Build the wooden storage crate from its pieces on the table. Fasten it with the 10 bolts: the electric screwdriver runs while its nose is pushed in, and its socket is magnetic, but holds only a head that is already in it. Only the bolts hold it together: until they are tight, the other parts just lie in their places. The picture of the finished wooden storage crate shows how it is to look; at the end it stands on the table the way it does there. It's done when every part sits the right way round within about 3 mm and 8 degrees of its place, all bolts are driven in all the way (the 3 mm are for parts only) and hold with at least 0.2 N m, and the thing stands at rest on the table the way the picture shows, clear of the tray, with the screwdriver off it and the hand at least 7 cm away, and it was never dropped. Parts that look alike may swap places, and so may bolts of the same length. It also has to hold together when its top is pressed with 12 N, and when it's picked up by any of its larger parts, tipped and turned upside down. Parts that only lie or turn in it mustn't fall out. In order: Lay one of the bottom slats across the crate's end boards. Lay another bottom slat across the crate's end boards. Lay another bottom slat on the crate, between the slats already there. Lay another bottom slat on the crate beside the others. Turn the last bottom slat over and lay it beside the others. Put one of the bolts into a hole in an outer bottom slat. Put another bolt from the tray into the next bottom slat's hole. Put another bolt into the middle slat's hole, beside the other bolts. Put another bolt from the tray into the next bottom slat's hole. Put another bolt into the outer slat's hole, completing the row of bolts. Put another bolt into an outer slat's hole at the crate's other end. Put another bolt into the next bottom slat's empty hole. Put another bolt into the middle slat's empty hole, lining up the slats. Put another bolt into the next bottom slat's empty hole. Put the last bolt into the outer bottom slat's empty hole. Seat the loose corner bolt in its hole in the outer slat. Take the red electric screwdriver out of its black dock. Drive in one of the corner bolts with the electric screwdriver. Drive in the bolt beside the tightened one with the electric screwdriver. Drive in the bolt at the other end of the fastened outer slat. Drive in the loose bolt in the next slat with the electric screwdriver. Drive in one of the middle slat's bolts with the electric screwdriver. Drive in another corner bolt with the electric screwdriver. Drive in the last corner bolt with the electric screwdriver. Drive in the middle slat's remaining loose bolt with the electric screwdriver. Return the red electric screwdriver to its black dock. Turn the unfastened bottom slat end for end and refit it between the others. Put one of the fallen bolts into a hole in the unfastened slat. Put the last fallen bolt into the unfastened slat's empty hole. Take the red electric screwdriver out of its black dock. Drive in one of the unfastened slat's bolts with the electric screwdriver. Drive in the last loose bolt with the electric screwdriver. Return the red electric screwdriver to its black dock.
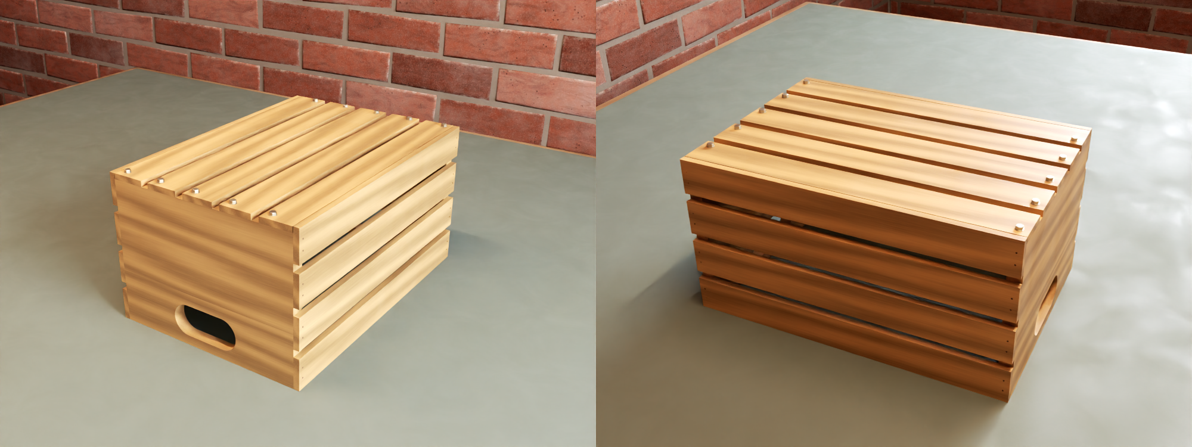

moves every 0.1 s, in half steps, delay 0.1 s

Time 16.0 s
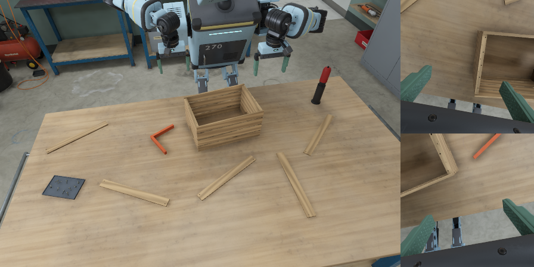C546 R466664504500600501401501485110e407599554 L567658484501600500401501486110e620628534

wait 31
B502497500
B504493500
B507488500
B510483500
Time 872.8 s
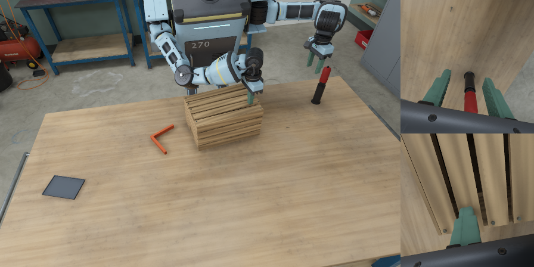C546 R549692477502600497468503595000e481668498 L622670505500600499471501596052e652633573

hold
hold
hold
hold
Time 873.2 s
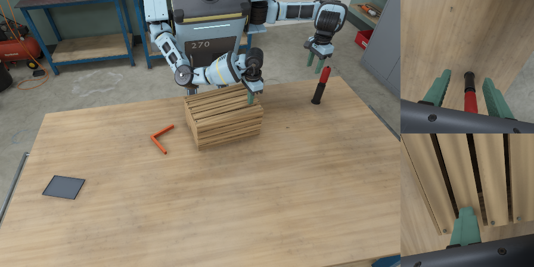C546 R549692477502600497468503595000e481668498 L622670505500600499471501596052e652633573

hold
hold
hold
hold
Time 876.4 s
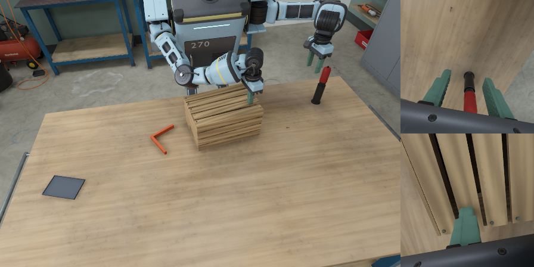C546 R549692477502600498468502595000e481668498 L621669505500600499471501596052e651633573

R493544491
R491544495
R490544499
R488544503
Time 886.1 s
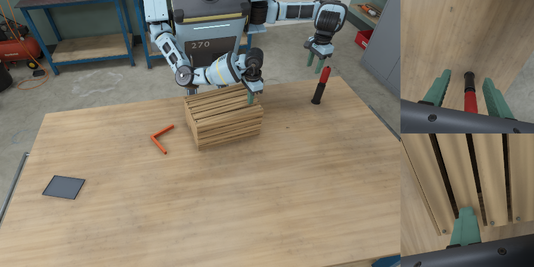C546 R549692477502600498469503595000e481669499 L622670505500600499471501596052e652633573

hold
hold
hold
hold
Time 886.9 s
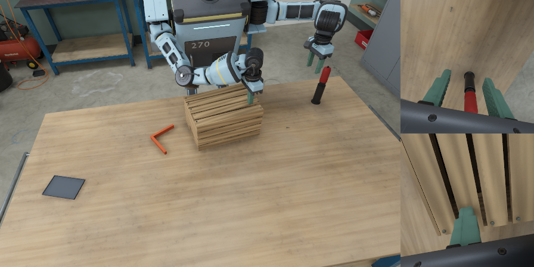C546 R549692477502600498469503595000e481669499 L622670505500600499471501596052e652633573

hold
hold
hold
hold
hold
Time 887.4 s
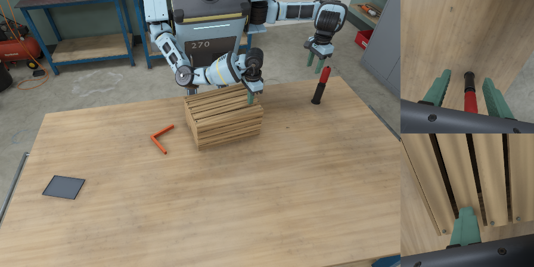C546 R549692477502600498469503595000e481669499 L622670505500600499471501596052e652633573

hold
hold
hold
hold
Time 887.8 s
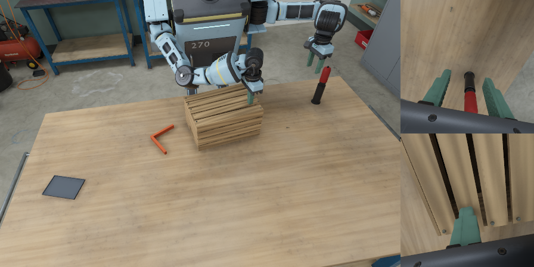C546 R549692477502600498469503595000e481669499 L622670505500600499471501596052e652633573

hold
hold
hold
hold
hold
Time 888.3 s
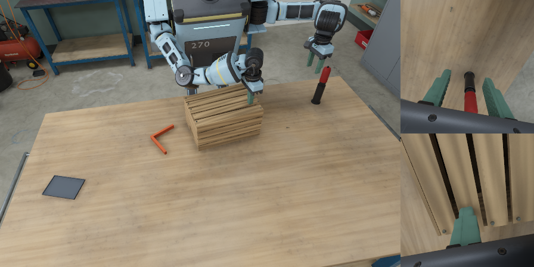C546 R549692477502600498469503595000e481669499 L622670505500600499471501596052e652633573

hold
R492540497
R492532497
R492524497
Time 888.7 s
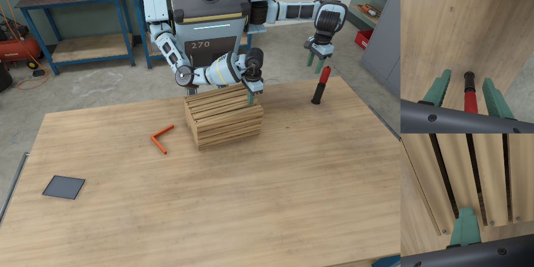C546 R549692477502600498469502595000e481669499 L622670505500600499471501596052e652634573

R492516497
R492514497
R492512497
R492510497
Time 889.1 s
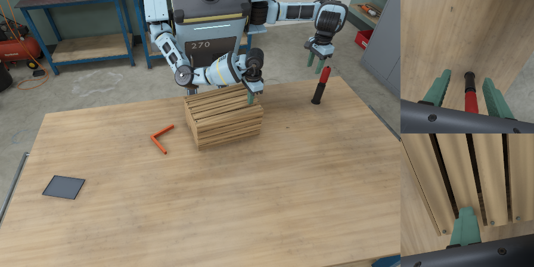C546 R549692477501600499469501595000e481668498 L622670504500600499471501596052e652634573

hold
hold
hold
hold
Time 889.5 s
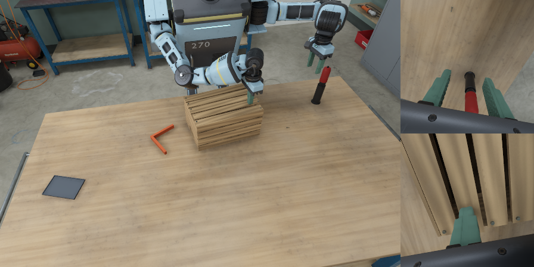C546 R549692477501600499469501595000e480668498 L622670504500600499471501596052e652633573

hold
hold
hold
hold
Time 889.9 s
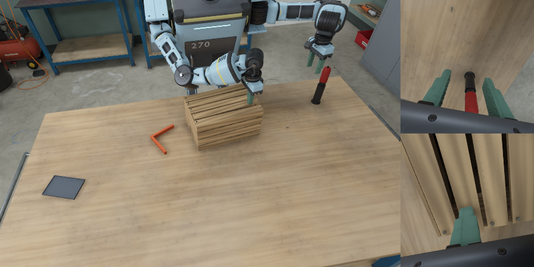C546 R549692477501600499469501595000e480668498 L622670504500600499471501596052e652633573

Re491492493
hold
hold
hold
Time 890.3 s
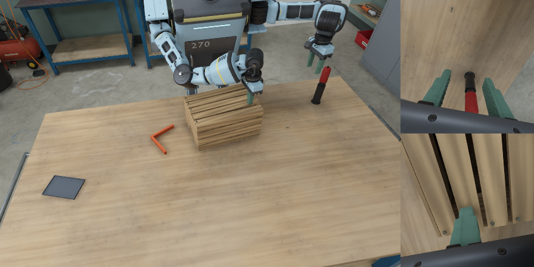C546 R549692477501600499469501595000e480666497 L622670504500600499471501596052e651633573

hold
hold
hold
R494508499
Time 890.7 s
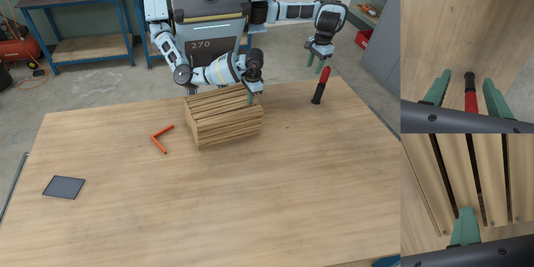C546 R549692477501600500469501595000e480666497 L622670504500600499471501596052e651633573

hold
hold
hold
hold
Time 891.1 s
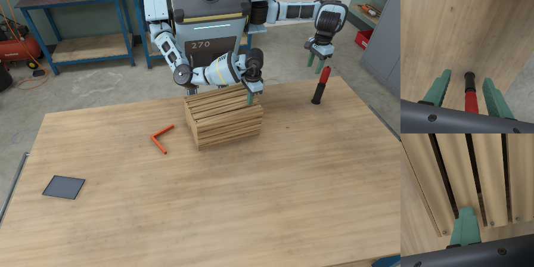C546 R548692477501600500469501595000e479667497 L622670504500600499471501596052e652633573

hold
hold
hold
hold
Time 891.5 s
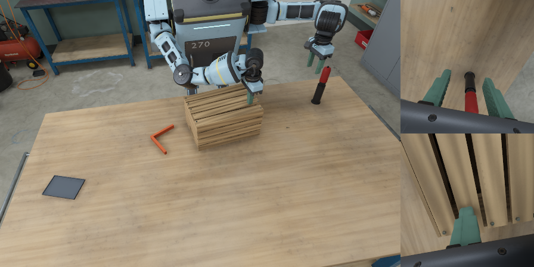C546 R548692477501600500469501595000e479667497 L622670504500600499471501596052e651633573

hold
hold
hold
hold
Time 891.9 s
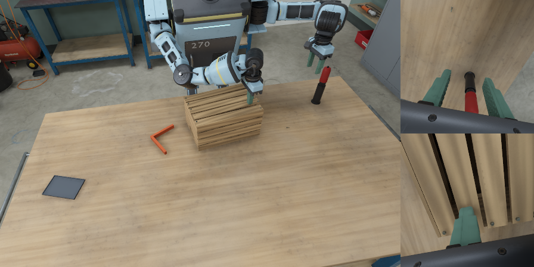C546 R548692477501600500469501595000e479667497 L622670504500600499471501596052e651633573

hold
hold
hold
R496508496
